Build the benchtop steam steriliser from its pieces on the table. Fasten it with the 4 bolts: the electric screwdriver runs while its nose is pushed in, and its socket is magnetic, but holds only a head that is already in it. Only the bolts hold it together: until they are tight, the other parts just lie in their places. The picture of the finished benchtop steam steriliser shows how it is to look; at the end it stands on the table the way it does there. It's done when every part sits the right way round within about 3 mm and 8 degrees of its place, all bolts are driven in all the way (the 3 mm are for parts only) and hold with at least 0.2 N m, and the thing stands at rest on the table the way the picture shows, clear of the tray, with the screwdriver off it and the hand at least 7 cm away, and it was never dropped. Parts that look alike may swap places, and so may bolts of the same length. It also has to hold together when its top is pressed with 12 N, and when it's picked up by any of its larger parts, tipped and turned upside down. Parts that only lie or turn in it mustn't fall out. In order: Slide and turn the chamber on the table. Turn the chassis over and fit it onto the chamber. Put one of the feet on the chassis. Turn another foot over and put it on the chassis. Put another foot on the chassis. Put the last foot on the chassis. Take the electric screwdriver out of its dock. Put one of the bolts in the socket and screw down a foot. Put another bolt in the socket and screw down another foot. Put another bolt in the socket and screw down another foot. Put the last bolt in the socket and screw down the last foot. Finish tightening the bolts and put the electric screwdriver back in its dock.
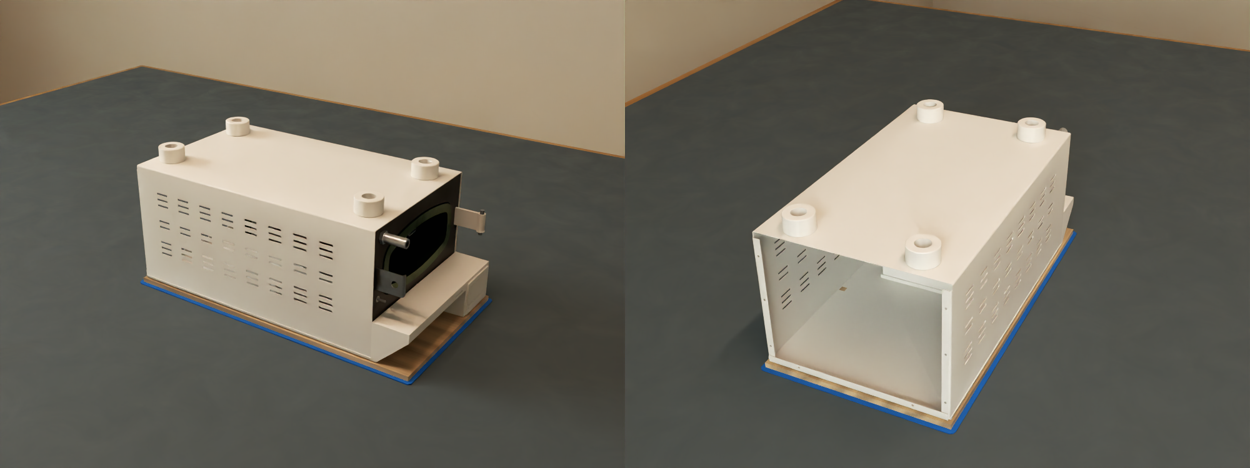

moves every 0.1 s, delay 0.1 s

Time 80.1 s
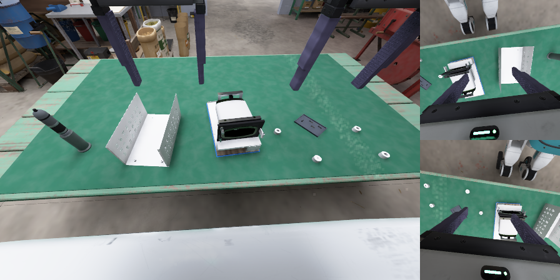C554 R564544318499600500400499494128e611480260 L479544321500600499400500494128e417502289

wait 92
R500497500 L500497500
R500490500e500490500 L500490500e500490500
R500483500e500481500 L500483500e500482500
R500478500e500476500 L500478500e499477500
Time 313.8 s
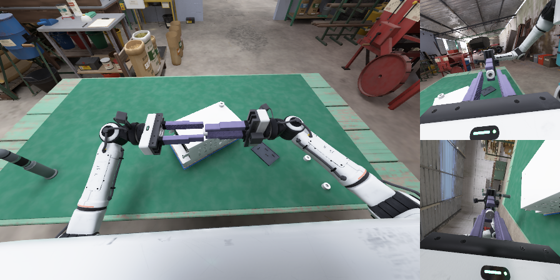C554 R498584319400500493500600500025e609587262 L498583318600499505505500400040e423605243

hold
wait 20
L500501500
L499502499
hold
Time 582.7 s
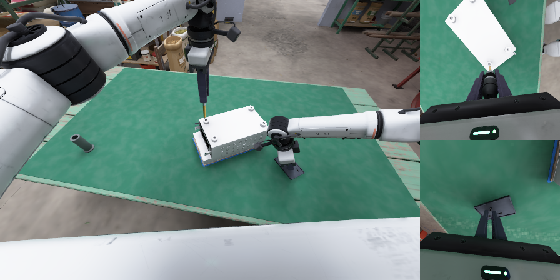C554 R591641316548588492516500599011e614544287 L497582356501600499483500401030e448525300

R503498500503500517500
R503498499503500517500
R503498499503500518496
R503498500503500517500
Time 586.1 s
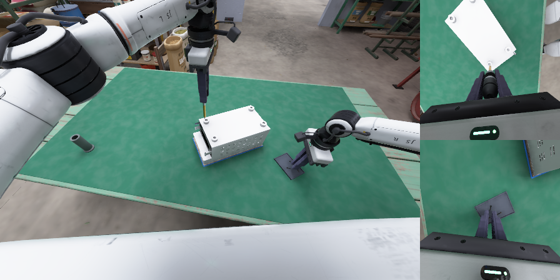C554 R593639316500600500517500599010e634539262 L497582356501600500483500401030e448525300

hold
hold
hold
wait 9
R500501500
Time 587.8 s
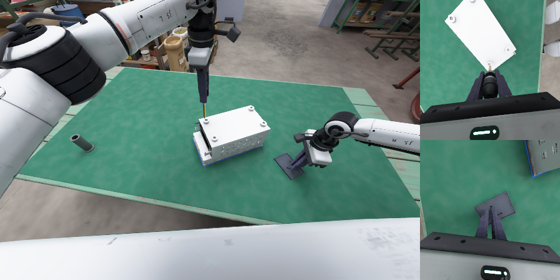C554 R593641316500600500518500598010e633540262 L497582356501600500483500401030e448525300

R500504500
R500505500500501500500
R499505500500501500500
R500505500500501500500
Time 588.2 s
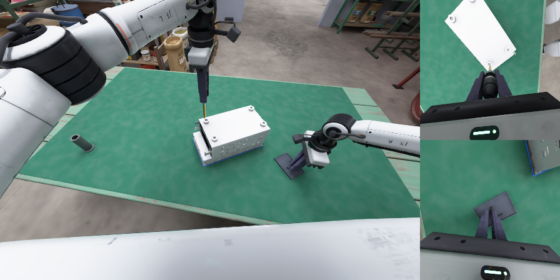C554 R593643316500600500520500598010e633540263 L497582356501600500483500401030e448525300

R500504500
R500504500
R500505500
R500504500
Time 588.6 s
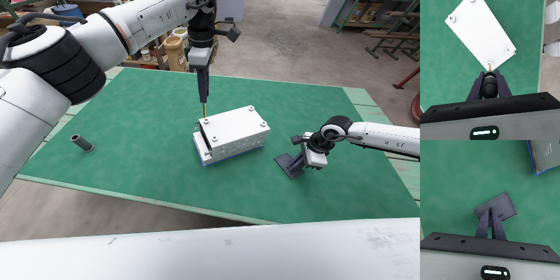C554 R593645316500600500521500598010e633541264 L497582356501600500483500401030e448525300

R500503500
R500502500
R500502500
R500502500
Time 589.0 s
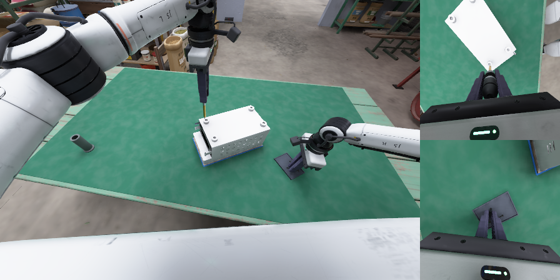C554 R593646316500600500521500598010e632541264 L497582356501600500483500401030e448525300

R500502500
R500502500
R500503500
R500500500
hold
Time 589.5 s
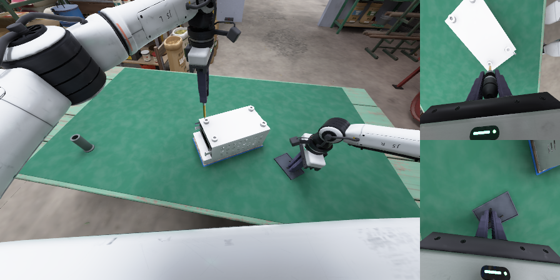C554 R593646316500600500521500598010e632542264 L497582356501600500483500401030e448525300

hold
hold
hold
hold
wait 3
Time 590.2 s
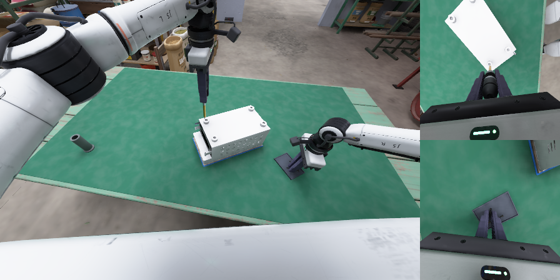C554 R593646316500600500521500598010e632542264 L497581356501600500483500401030e448525300

R500501500
R500501500500500500490
hold
hold
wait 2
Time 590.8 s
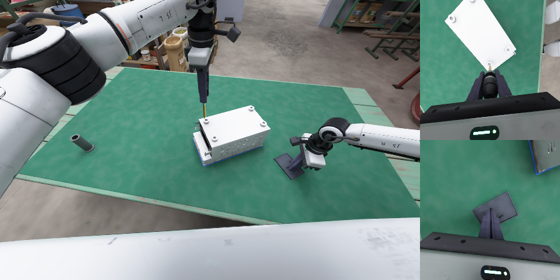C554 R593646316500600500521500598002e632542264 L497582356501600500483500401030e448525300

hold
hold
hold
hold
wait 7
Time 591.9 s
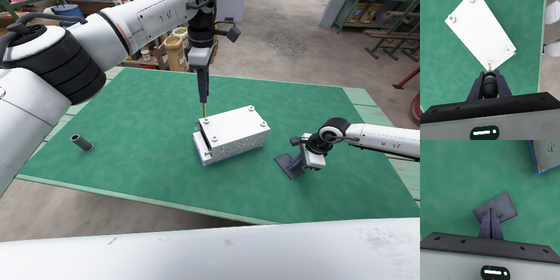C554 R593646316500600500521500598002e632542264 L497582356501600500483500401030e448525300

hold
hold
hold
hold
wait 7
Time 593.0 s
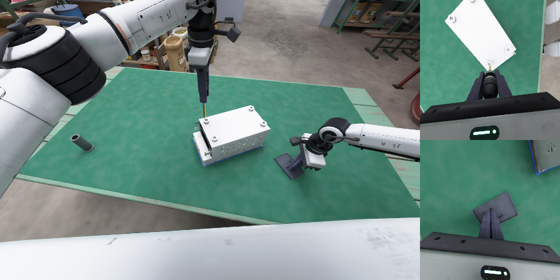C554 R593646316500600500521500598002e632542264 L497582356501600500483500401030e448525300

hold
hold
hold
hold
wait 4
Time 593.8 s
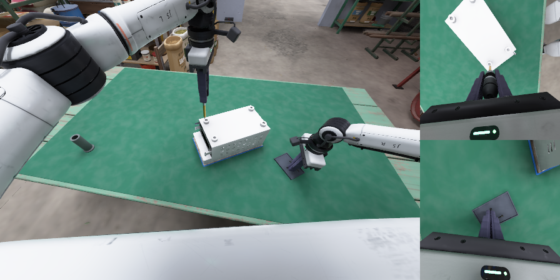C554 R593646316500600500521500598002e632542264 L497582356501600500483500401030e448525300

hold
hold
hold
hold
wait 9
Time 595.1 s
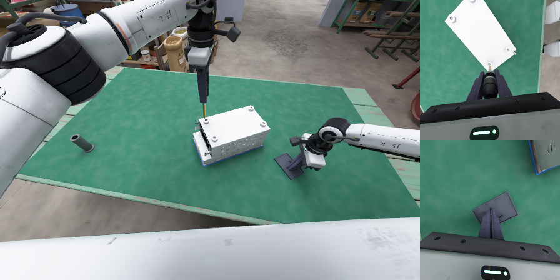C554 R593646316500600500521500598002e632542264 L497582356501600500483500401030e448525300

hold
hold
hold
hold
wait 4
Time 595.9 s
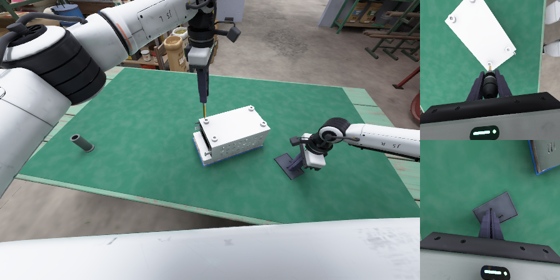C554 R593646316500600500521500598002e632542264 L497582356501600500483500401030e448525300

hold
hold
hold
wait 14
L499500501500500498500
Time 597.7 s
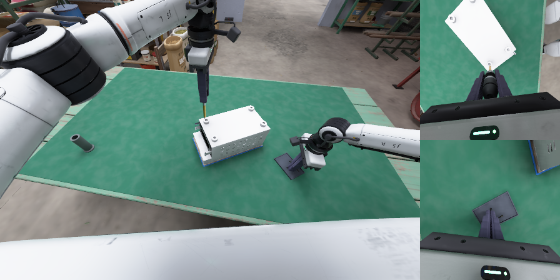C554 R593646316500600500521500598002e632542264 L497582356501600500483500401030e448525300

L495503502498500492500
L491506503497500487500
L489506503497500485500
L491506502498500486500
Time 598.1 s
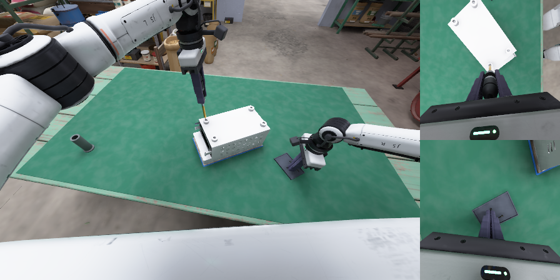C554 R593646316500600500521500598002e632542264 L494584357518598496483500401030e437530300

L494507501499500490500
L496506501499500494500
hold
hold
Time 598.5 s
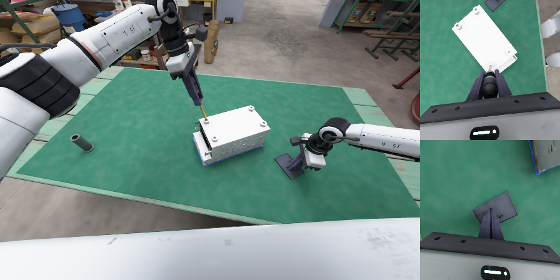C554 R593646316500600500521500598002e632542264 L492586358528596495483500401030e431534300

hold
hold
hold
hold
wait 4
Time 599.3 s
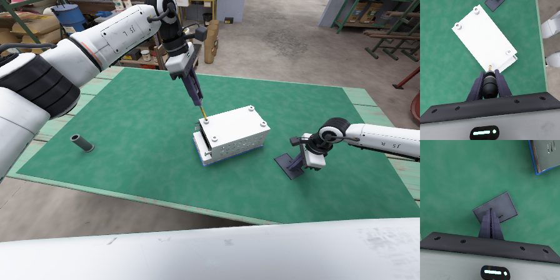C554 R593646316500600500521500598002e632542264 L492586358528596495483500401030e431534300

hold
hold
hold
hold
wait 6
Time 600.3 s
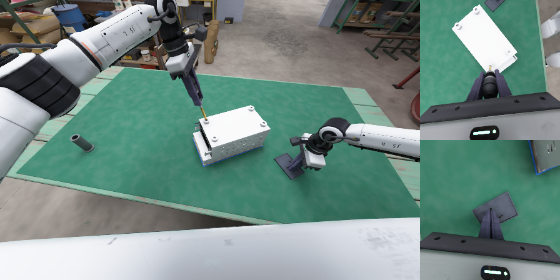C554 R593646316500600500521500598002e632542264 L492586358528596495483500401030e431534300

hold
hold
hold
hold
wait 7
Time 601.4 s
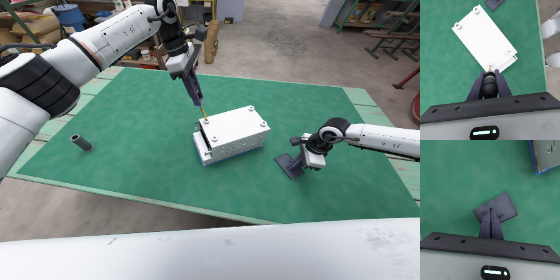C554 R593646316500600500521500598002e632542264 L492586358528596495483500401030e431534300

hold
hold
hold
hold
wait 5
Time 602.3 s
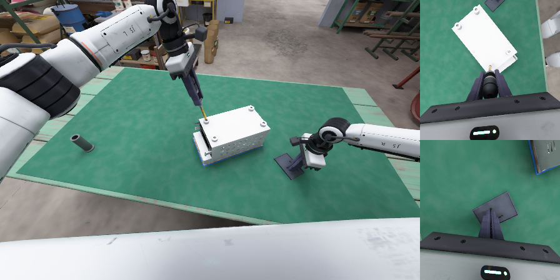C554 R593646316500600500521500598002e632542264 L492586358528596495483500401030e431534300

hold
hold
hold
hold
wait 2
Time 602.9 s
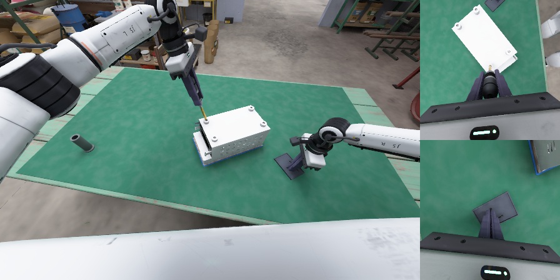C554 R593646316500600500521500598002e632542264 L492586358528596495483500401030e431534300

hold
hold
hold
hold
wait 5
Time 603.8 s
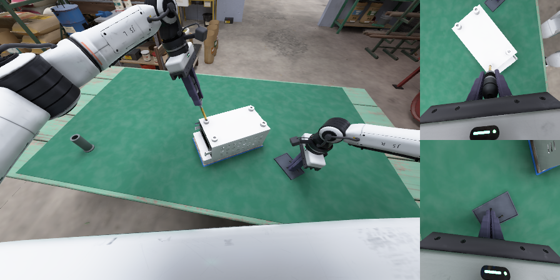C554 R593646316500600500521500598002e632542264 L492586358528596495483500401030e431534300

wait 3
L500500500
L501501499
L501502499
L500502499
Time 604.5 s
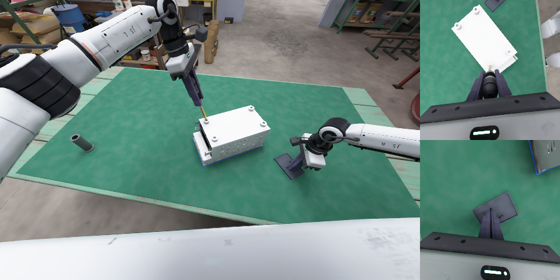C554 R593646316500600500521500598002e632542264 L492586357528596495483500401030e431534300

L499502500
L498502500
hold
L498502501
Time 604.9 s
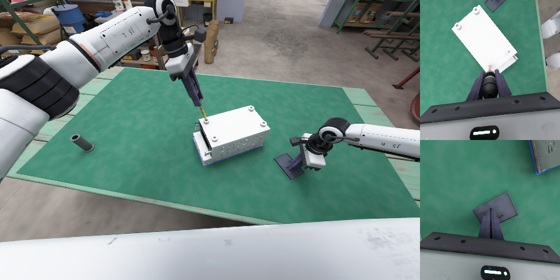C554 R593647316500600500521500598002e632542264 L492587357529596495483500401030e430534300

hold
L498502500
L499502500500500502500
L501501500500500504500
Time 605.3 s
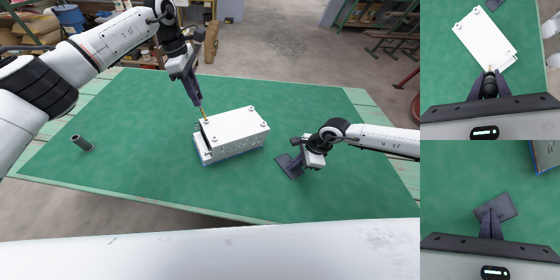C554 R593647316500600500521500598002e632542264 L491587358529596495483500401030e430534300

L503501500500500506500
L504501500501500506500
L503502500501500505500
L503502500501500505500
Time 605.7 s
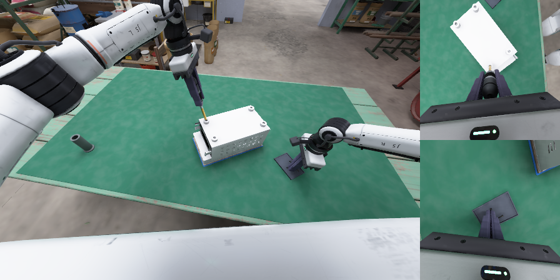C554 R593647316500600500521500598002e632542264 L493586357522597496483500401030e434532300

L504502500501500505500
L504501500501500505500
R500500500 L499500501500500500500
L497502501
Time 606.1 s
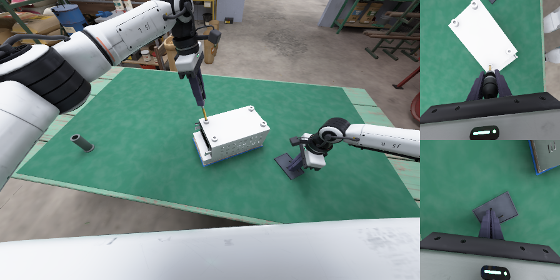C554 R593646316500600500521500598002e632542264 L494586357518598496483500401030e437531300

hold
hold
hold
hold
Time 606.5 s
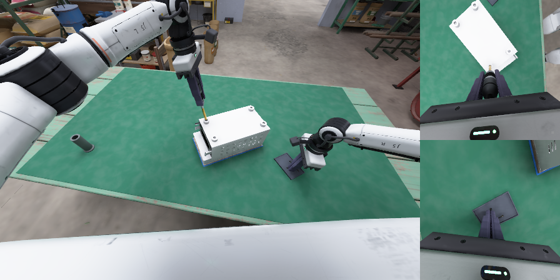C554 R593646316500600500521500598002e632542264 L494586357520598496483500401030e436532300

hold
hold
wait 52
L499502500500500502500
L499501500500500503500
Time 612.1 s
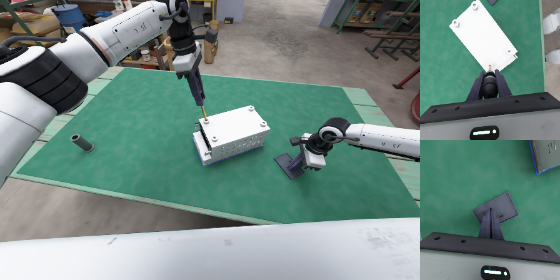C554 R593646316500600500521500598002e632542264 L494586357520598496483500401030e436531300

L500500500500500504500
L501499500501500504500
L503499499501500504500
L504497499501500504500
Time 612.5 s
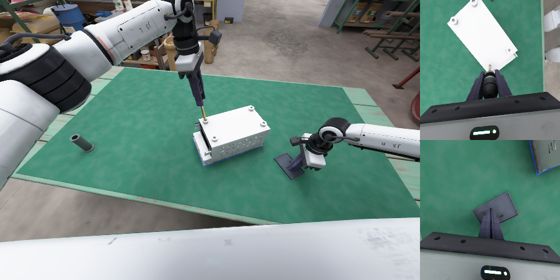C554 R593646316500600500521500598002e632542264 L494586357514599497483499401030e439530300

L504497499501499504500
hold
hold
hold
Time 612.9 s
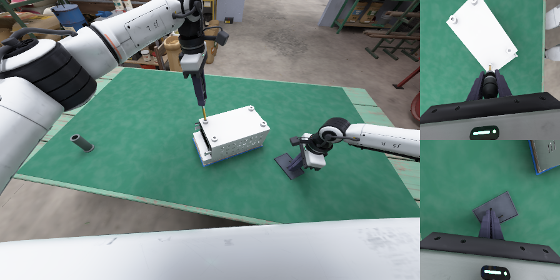C554 R593646316500600500521500598002e632542264 L495586357511599498484500401030e441529300

hold
hold
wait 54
L502500500500501502500
L504501499500501503500
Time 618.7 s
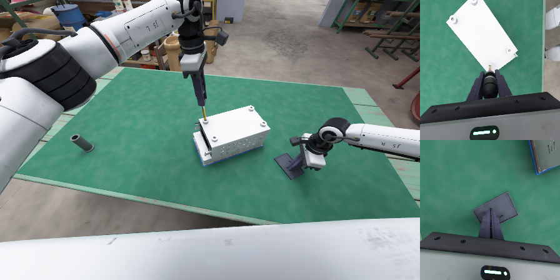C554 R593646316500600500521500598002e632542264 L495586357510599498484500401030e442529300

L505500498500501503500
L504499499501500503500
L504499500501500504500
L505500500501500504500
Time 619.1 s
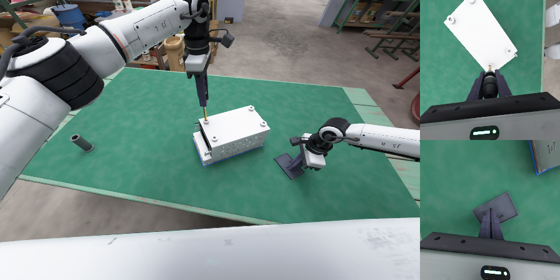C554 R593646316500600500521500598002e632542264 L497586356505600498483499401030e447528300

L505500500501500504500
L504500499
hold
L500500500
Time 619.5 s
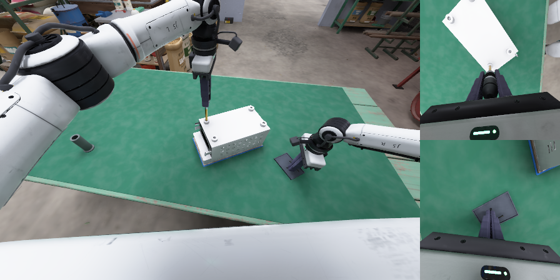C554 R593646316500600500521500598002e632542264 L499587356501600499483499401030e450528300

L500500501
hold
hold
hold
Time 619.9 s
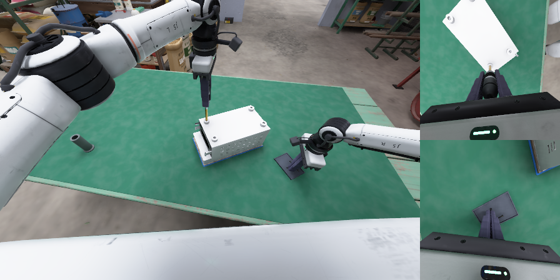C554 R593646316500600500521500598002e632542264 L499587356501600499483499401030e450528300

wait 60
L499500500
L498500500
hold
L500500500
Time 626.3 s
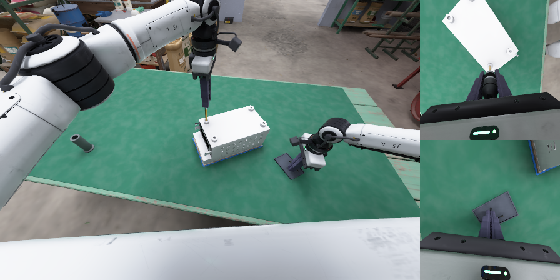C554 R593646316500600500521500598002e632542264 L498587356501600499483499401030e450528300

L500500501
hold
L499499500
L499500499
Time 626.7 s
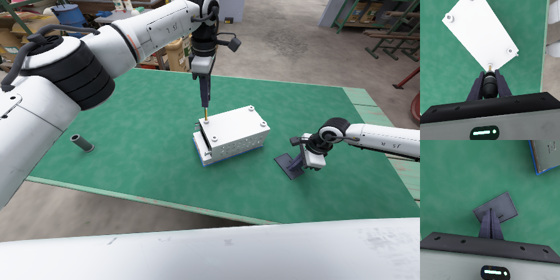C554 R593646316500600500521500598002e632542264 L498587357501600499483499401030e450528300

L499500498
hold
L501499499
L502500500
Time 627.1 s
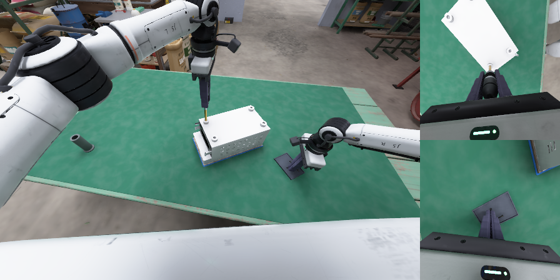C554 R593646316500600500521500598002e632542264 L498588356501600499483499401030e449528300

L502500501
hold
L500500502
L499500502
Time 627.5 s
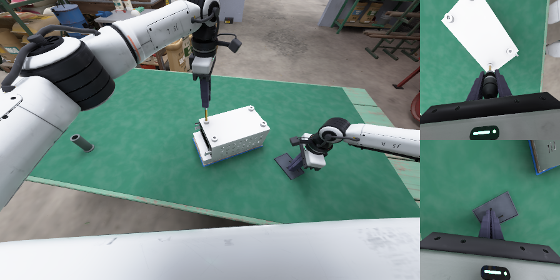C554 R593646316500600500521500598002e632542264 L499588356501600499483499401030e450528300

L498499501
L498500499
L499500498
L500499498
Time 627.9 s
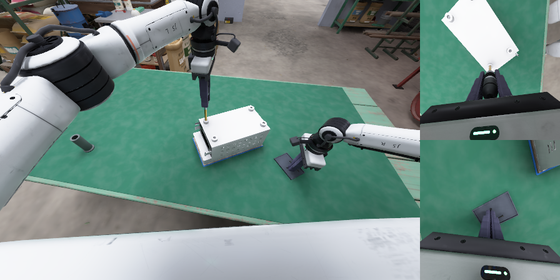C554 R593646316500600500521500598002e632542264 L498588356501600499483499401030e449528300

L502500498
L503500499
L503500501
L502500502
